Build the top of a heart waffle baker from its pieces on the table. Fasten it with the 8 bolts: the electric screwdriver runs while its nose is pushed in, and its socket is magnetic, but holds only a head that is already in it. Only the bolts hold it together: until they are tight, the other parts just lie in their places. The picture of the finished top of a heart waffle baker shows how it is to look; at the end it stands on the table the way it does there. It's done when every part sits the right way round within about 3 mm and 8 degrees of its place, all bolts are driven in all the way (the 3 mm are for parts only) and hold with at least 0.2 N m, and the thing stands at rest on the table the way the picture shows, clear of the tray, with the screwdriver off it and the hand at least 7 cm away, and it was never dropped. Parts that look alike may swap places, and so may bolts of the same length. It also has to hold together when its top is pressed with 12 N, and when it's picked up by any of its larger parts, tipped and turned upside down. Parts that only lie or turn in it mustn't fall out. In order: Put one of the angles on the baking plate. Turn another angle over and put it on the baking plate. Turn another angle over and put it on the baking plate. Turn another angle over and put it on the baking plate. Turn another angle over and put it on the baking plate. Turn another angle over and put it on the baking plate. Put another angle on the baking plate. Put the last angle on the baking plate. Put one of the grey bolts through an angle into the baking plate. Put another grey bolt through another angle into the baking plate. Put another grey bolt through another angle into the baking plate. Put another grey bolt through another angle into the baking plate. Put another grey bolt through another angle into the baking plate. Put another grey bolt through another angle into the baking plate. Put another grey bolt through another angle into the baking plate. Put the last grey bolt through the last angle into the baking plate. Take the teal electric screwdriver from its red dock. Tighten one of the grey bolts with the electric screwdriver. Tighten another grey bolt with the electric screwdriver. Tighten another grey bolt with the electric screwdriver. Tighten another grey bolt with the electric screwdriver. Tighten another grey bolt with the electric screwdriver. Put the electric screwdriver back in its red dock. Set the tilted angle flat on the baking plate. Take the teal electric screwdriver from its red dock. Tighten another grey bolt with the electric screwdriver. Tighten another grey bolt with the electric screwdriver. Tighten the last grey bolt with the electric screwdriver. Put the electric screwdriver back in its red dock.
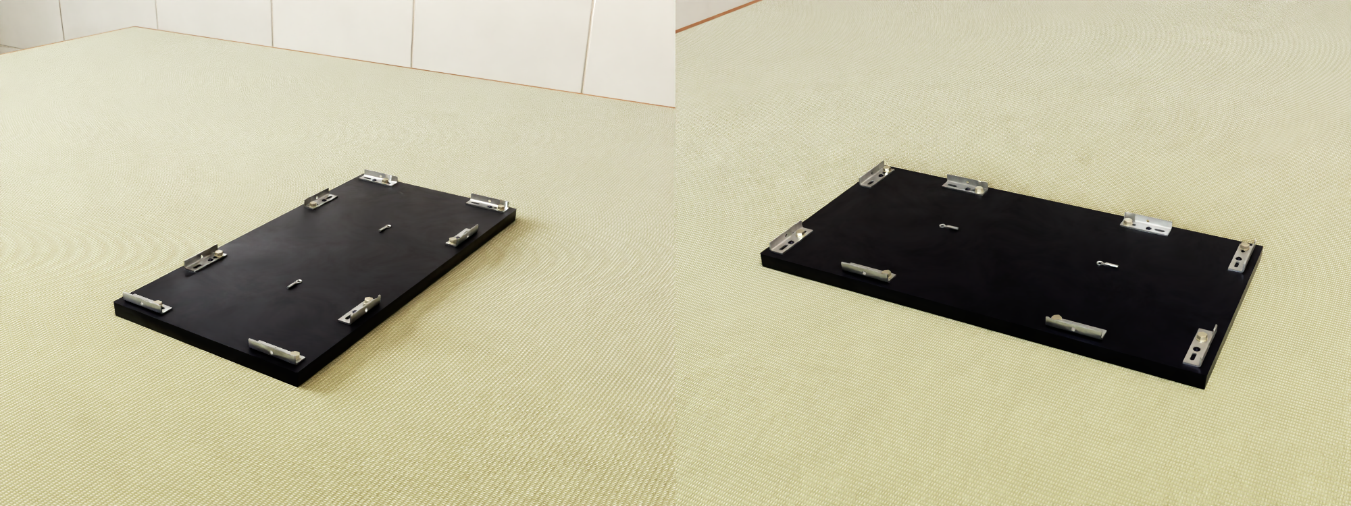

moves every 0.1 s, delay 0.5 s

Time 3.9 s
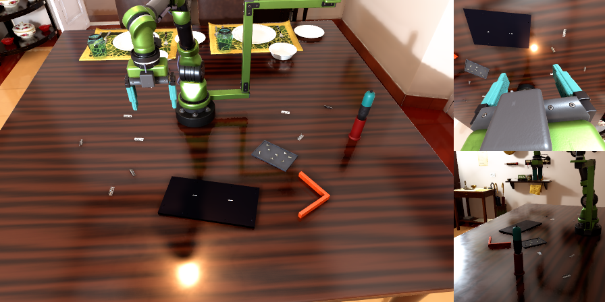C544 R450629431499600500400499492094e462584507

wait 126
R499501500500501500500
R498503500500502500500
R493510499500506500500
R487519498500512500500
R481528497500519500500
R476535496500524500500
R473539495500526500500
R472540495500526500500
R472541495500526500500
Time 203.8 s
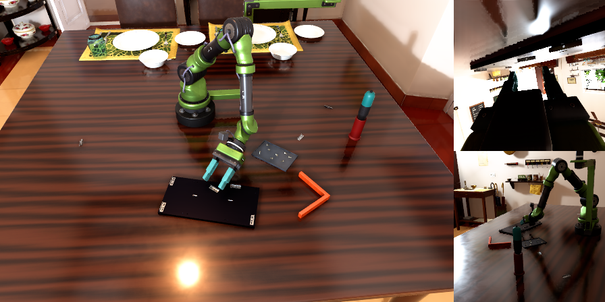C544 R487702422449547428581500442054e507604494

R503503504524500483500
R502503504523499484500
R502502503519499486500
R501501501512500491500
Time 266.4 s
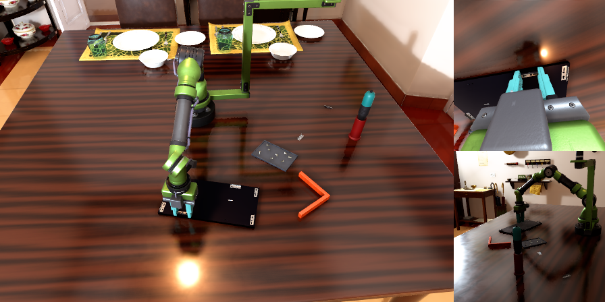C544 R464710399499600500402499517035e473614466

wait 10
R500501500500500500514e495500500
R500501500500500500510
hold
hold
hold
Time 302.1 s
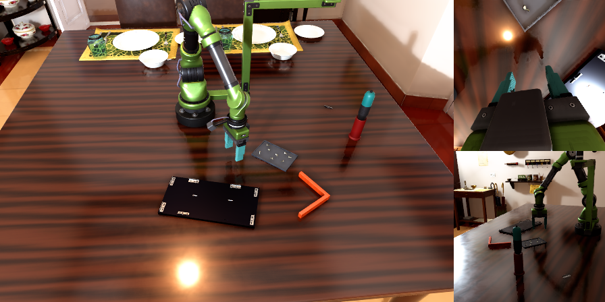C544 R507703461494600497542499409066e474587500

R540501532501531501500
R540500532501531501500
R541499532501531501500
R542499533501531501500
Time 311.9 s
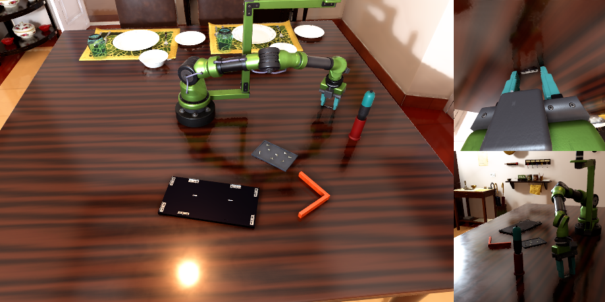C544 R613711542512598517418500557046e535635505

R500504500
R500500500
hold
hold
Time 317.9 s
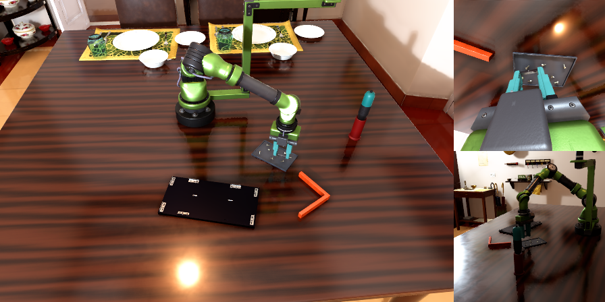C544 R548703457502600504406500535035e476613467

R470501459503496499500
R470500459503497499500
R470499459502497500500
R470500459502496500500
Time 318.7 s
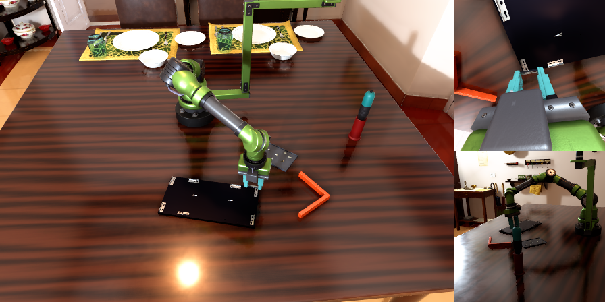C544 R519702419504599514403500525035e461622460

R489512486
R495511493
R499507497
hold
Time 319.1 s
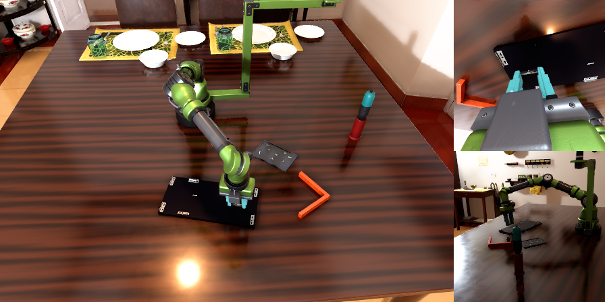C544 R507702403504598518402500521035e464631456

hold
hold
hold
hold
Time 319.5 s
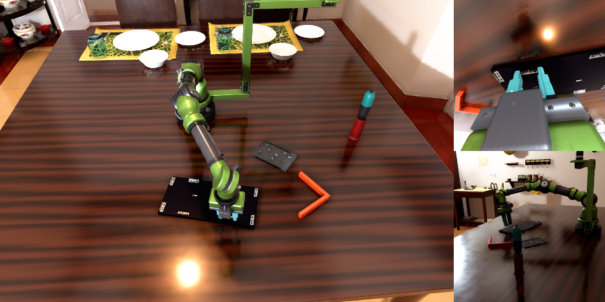C544 R500707394503598520402500518035e468640454

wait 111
R501501500
R502504500
R502505500
R500503500
R500502500
hold
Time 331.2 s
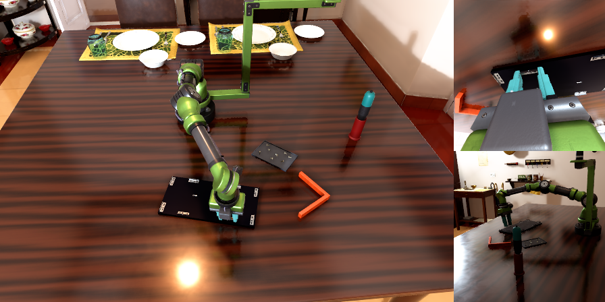C544 R500707394503598520402500518035e468640453

R500501500
R500501500
hold
R500501500
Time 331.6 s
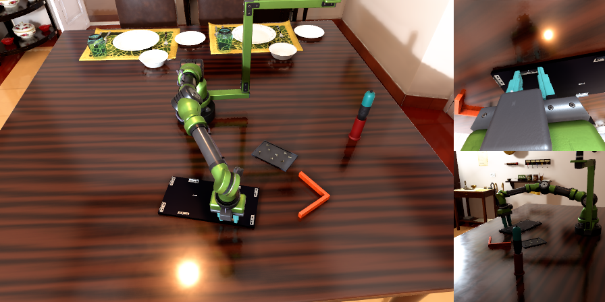C544 R500709394503598520402500518035e468641453

R500502500
hold
hold
hold
R500502500
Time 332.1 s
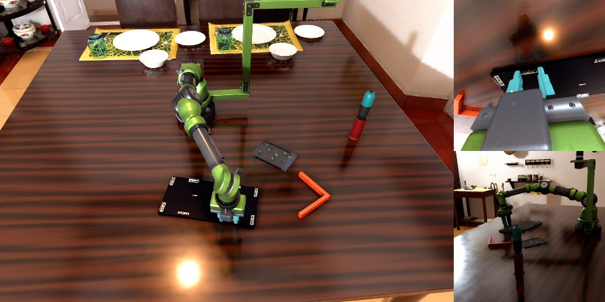C544 R500710394503598520402500518035e468641453

hold
hold
hold
hold
hold
hold
hold
hold
R500502500500500500514
R500502500500500500511
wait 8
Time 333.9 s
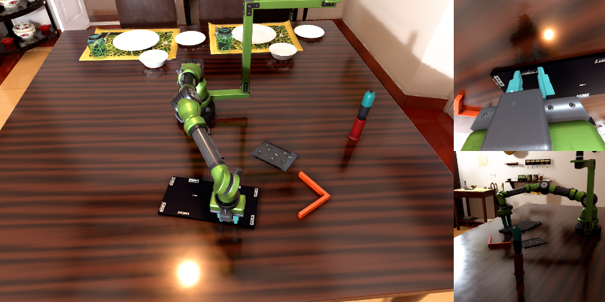C544 R500710394504598520402500518036e468641453

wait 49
R499500500
R499498501
R500492502500501500540
R503484505500501500540
R507482512501502500540
R514488523502505500540
R520494534502507500540
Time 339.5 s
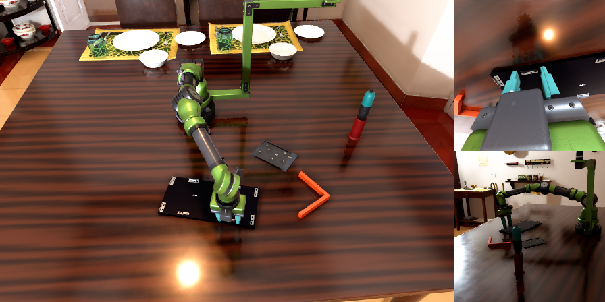C544 R500710394503598520402500518046e468641453

R524498542503508499533
R527499546503508499500e486481509
R528500547503509499500
R528500547503509499500
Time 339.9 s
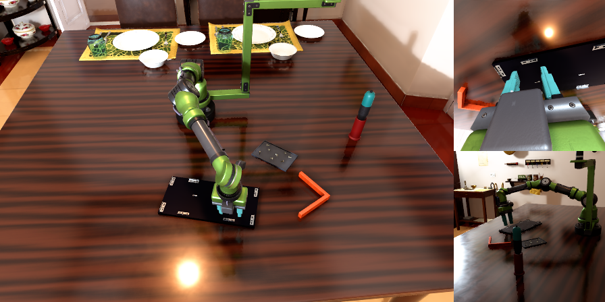C544 R503704398504598521402500521054e466636455

R527500548503509499500
R527500548503509499500
R527499546503509498500e499490506
R527498544503509498500
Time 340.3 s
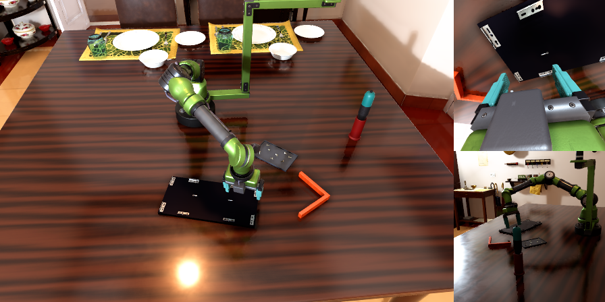C544 R514703417508597523405500532094e460625459

R526498543503509498500
R524499539503508499500
R518502530502506499500e505497502
R512504521501504499500
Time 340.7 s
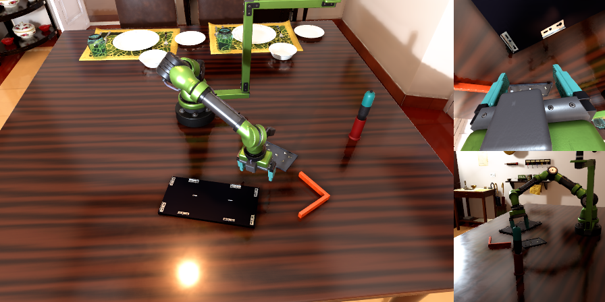C544 R526703438513596526411500545094e459618463

R506506511
R502506504
hold
hold
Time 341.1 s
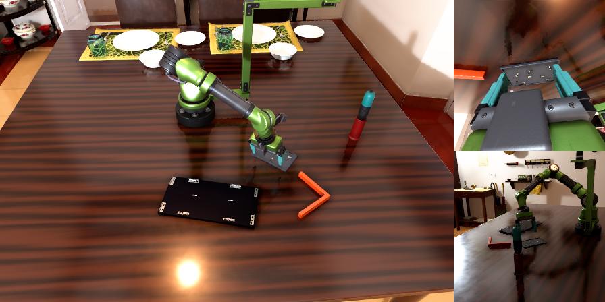C544 R537702456518594527417500556094e461614465

hold
hold
hold
hold
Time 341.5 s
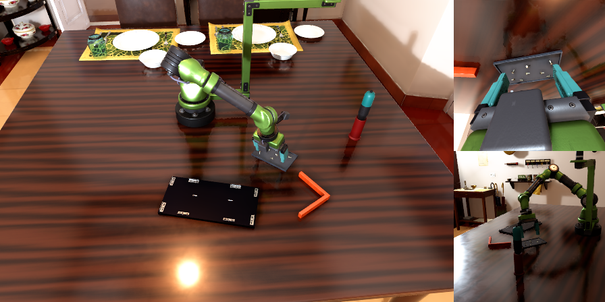C544 R540705461520594527419500558094e462614465

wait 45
R500500500500500500460
R500497500500500500460
R500494500500499500460
R501494501502494499460
R503495503504488498460
R506497506506480497463
R507498507509471496500
R507498508511466497500e524528485
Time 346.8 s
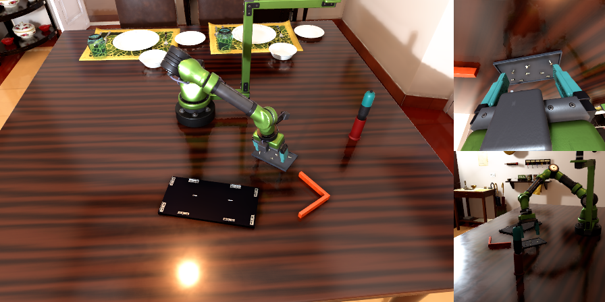C544 R540704461520594527419500558092e462614465

R507498509512464498500
R506499508512464499500
R505500506512466501500
R504504505509473502500
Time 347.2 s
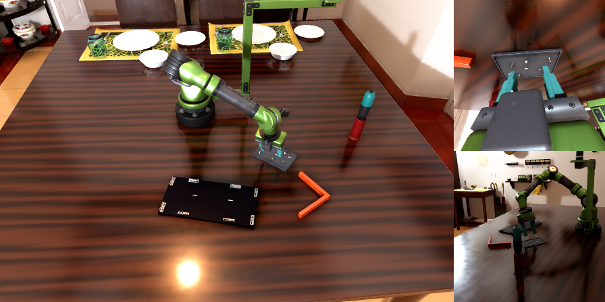C544 R541702462516592536409500542054e464617463

R503509504506482502500
R501510502503490501500
R500509501501496500500
R499505500500499500500
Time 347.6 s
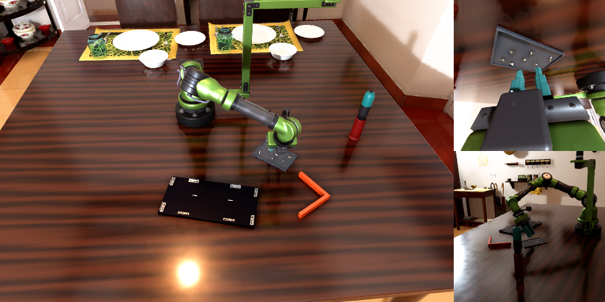C544 R544701465498585553400500496026e478628458

hold
hold
hold
hold
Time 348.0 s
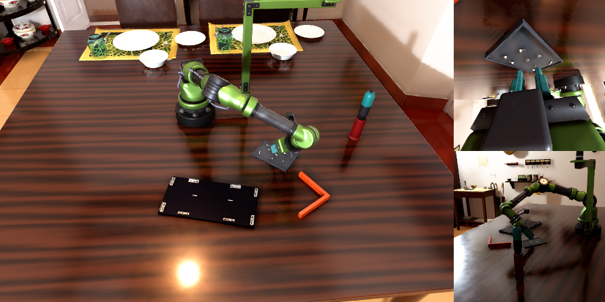C544 R545704467475577559408500460026e491634460

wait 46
R500501500500500500488
R500503500
R500504500
R500503499
R500503499
R500504500
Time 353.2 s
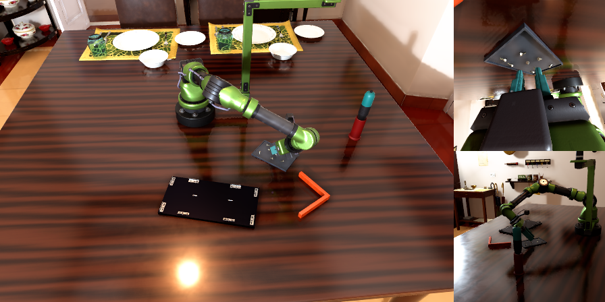C544 R545706467474577558409500460026e491635460

hold
R500501500
R500501500
R500502500
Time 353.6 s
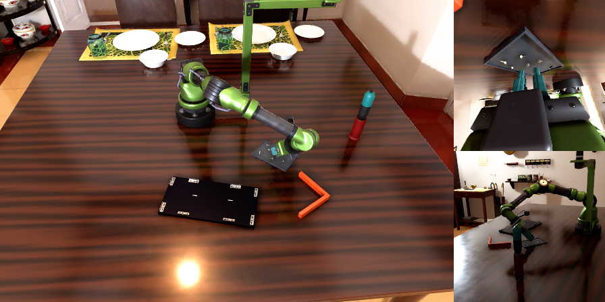C544 R545707467474577558409500460019e492636459

R500502500
R500502500
R500502500
R500502500
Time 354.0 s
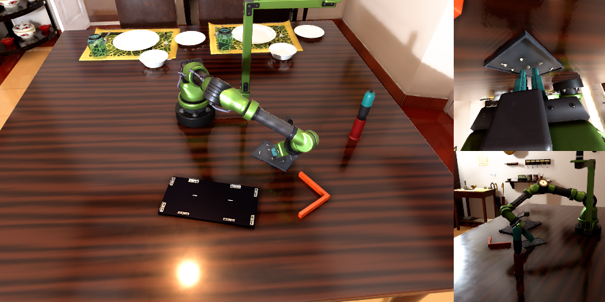C544 R545708467474577558409500460014e492636459

hold
R500502500
hold
R500502500
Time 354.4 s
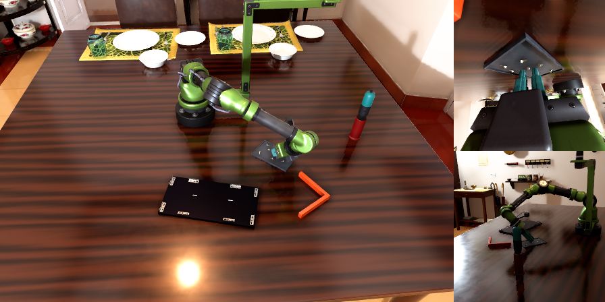C544 R545709467474577558409500460014e492637459

R500502500
R500502500
R500503500
hold
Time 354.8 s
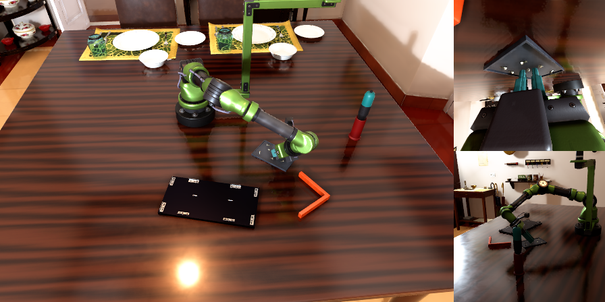C544 R545710467474577558409500460014e492637459

hold
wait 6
R500502500
R500501500
R500501500500500500487
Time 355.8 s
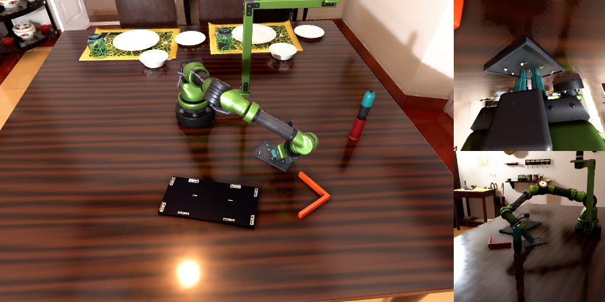C544 R545710467474577559408500460014e492637459

hold
hold
hold
R500501500
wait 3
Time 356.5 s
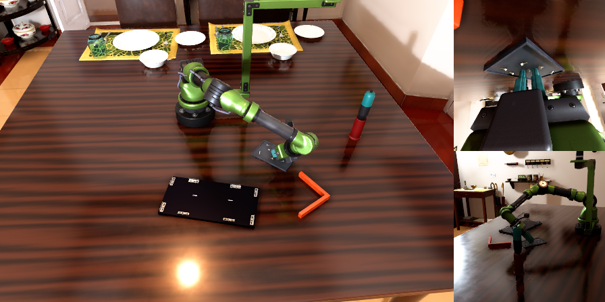C544 R545710467474577559408500460013e492637459

hold
hold
hold
Re515480514
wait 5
